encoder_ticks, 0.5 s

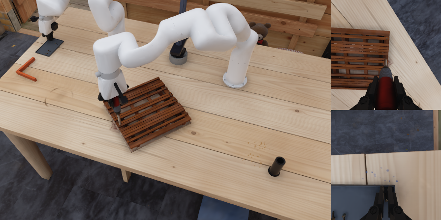R joints -88 12 0 146 -8 9 -167, 81 -771 31, -2 -23 -97, -100 5 0, 8. L joints 21 42 36 66 -25 79 106, 547 -100 215, 3 2 -100, 79 -61 2, 31. Camera 1209 348 1122, -59 -21 -78, -32 95 -1
1052,2187,2044,3706,1957,2154,147,8,2283,2526,2457,2798,1758,2942,3259,31

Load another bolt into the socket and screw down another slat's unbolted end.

1053,2187,2043,3708,1955,2152,149,9,2283,2527,2457,2798,1758,2941,3259,0
